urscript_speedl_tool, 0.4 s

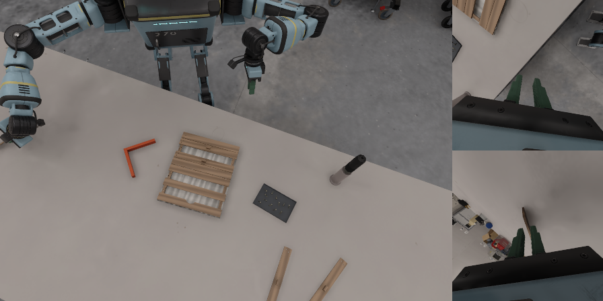R -834 1008 518, -71 69 10, 55 65 -53, 14. L 141 883 702, 5 97 -24, -10 24 97, 24. Base. Camera 1811, 4 90 43, 100 -5 0

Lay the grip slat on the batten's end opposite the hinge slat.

speedl(in_tool([0.021, 0.000, 0.047, 0.00, 0.00, 0.00]), a=5) # right
rq_move(223) # right
speedl(in_tool([0.000, 0.000, 0.000, 0.00, 0.00, 0.00]), a=5) # left
rq_move(200) # left
set_base([0.000, 0.000, 0.000])
